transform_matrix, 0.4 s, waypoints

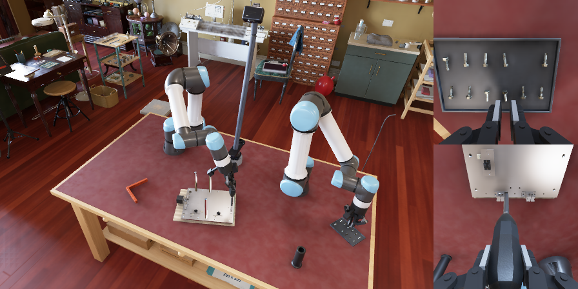R 398 141 215, -11 32 -94, -94 -34 -1, 32. L 219 737 40, 1 0 -100, -56 -83 -1, 10. Camera 1371 488 1252, -72 -33 -61, -42 91 2
right matrix: 0.321 -0.941 -0.109 0.398 -0.883 -0.339 0.324 0.141 -0.342 -0.008 -0.940 0.215; gripper: 0.032
left matrix: 0.827 -0.562 0.005 0.219 -0.562 -0.827 0.003 0.737 0.003 -0.006 -1.000 0.040; gripper: 0.010

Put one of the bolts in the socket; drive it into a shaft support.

right matrix: 0.321 -0.941 -0.108 0.398 -0.883 -0.338 0.325 0.141 -0.342 -0.009 -0.940 0.213; gripper: 0.022
left matrix: 0.825 -0.564 0.006 0.219 -0.564 -0.825 -0.001 0.737 0.005 -0.003 -1.000 0.040; gripper: 0.009
